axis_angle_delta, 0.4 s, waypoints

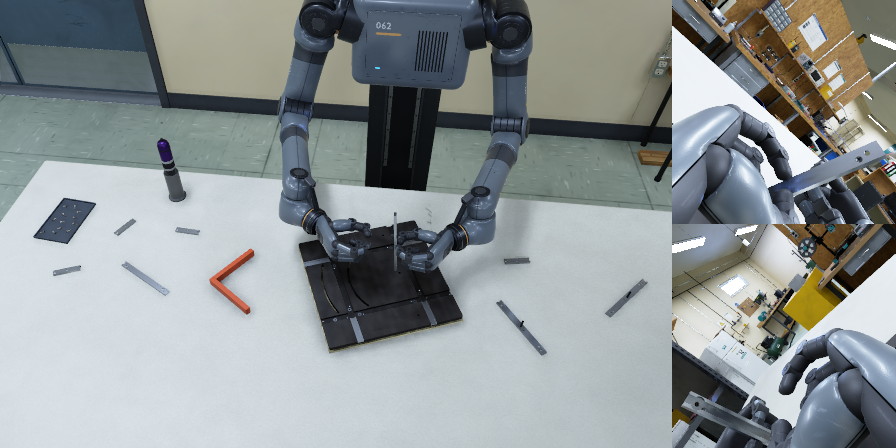R 533 -51 141, 0 100 0, 100 0 0, 12, tips 17 27 108, 26 66 109, 6 44 75, -13 40 67. L 533 2 130, -1 -100 0, -100 1 0, 1, tips 17 -32 107, 25 -56 109, 6 -44 69, -13 -41 62. Base. Camera 1376 -25 1087, -68 -9 -73, -12 99 0

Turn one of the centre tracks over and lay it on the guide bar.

right position: -0.1 1.3 0.0; rotation: -0.73 0.45 -0.52 0.3; gripper: 1.1; thumb: 0.0 0.0 0.0; index: 0.0 0.0 0.0; middle: 0.0 0.0 0.0; ring: 0.0 0.0 0.0
left position: 0.0 -0.3 -0.1; rotation: -0.45 -0.10 0.89 0.6; gripper: 0.0; thumb: 0.1 -0.3 -0.1; index: 0.0 0.3 -0.2; middle: 0.0 0.0 0.1; ring: 0.0 0.0 0.0
